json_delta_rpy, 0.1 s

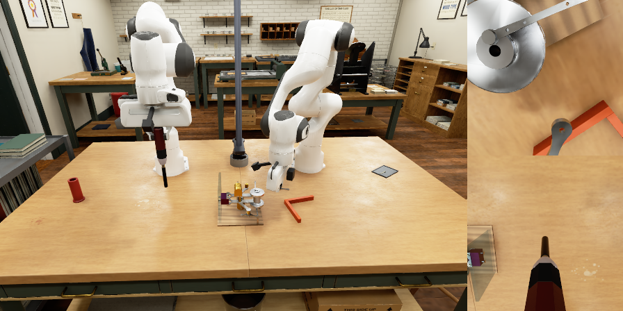R 537 -265 379, 0 -1 -100, 0 -100 1, 28. L 446 130 129, 1 0 -100, -89 46 -1, 17. Camera 1300 -54 674, -90 2 -43, 2 100 -1

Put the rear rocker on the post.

{"right": {"grip": 0.00}, "left": {"position": {"x": -8.2, "y": -18.0, "z": 4.7}, "rotation": {"roll": 0.0, "pitch": -0.2, "yaw": 3.9}, "grip": 0.10}}
